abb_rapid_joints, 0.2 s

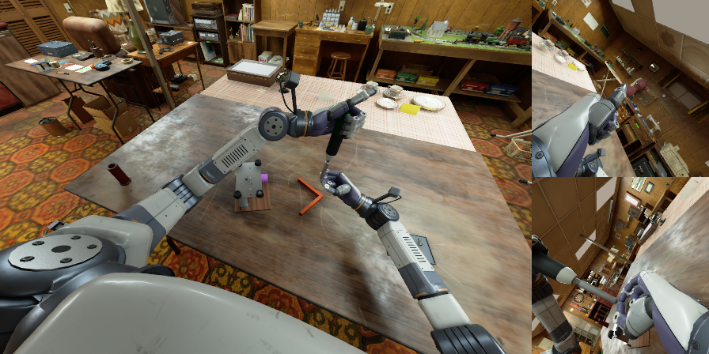R joints 28 23 -40 75 141 -47 -7, 546 12 184, -36 91 20, 93 37 0, 0, tips 18 40 106, 19 54 107, 6 45 62, -10 43 56, -22 42 51. L joints 45 25 -37 108 80 -38 65, 531 -60 412, -26 -96 -4, -96 26 -4, 0, tips 65 -95 79, 22 -35 63, 5 -32 65, -11 -31 64, -28 -42 73. Torso joints 702. Base. Head 22 49. Camera 122 29 650, 60 24 -76, 37 -93 0
T_ROB_R: MoveAbsJ [28.2,22.5,-40.0,75.3,140.6,-47.4,-6.8], vmax, fine, tool0;
T_ROB_R: g_MoveTo 0.0;
T_ROB_R: Set_thumb [17.5,40.2,106.0];
T_ROB_R: Set_index [18.8,54.3,107.5];
T_ROB_R: Set_middle [6.1,45.0,62.3];
T_ROB_R: Set_ring [-9.8,42.6,55.9];
T_ROB_R: Set_little [-21.8,41.9,50.9];
T_ROB_L: MoveAbsJ [44.6,25.1,-36.7,108.4,80.5,-38.2,64.6], vmax, fine, tool0;
T_ROB_L: g_MoveTo 0.0;
T_ROB_L: Set_thumb [65.4,-95.2,79.4];
T_ROB_L: Set_index [22.3,-35.2,62.6];
T_ROB_L: Set_middle [5.0,-32.1,64.7];
T_ROB_L: Set_ring [-11.0,-30.8,64.2];
T_ROB_L: Set_little [-28.4,-41.6,73.2];
Set_torso [702.2];
Set_base [0.0,0.0,0.0];
Set_head [22.0,49.4];

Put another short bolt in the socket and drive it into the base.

T_ROB_R: MoveAbsJ [28.2,22.6,-40.1,75.6,140.6,-47.2,-6.7], vmax, fine, tool0;
T_ROB_R: Set_thumb [21.4,50.3,101.0];
T_ROB_R: Set_index [21.8,41.4,97.5];
T_ROB_R: Set_middle [6.1,44.3,63.2];
T_ROB_R: Set_ring [-10.0,42.1,56.3];
T_ROB_R: Set_little [-21.2,41.2,51.1];
T_ROB_L: MoveAbsJ [44.4,25.1,-36.7,108.4,80.6,-38.1,64.3], vmax, fine, tool0;
T_ROB_L: Set_thumb [64.1,-96.0,79.6];
T_ROB_L: Set_index [22.0,-38.7,59.1];
T_ROB_L: Set_middle [4.9,-36.4,58.0];
T_ROB_L: Set_ring [-11.8,-34.3,59.5];
T_ROB_L: Set_little [-28.5,-41.5,71.8];
Set_head [21.9,49.4];
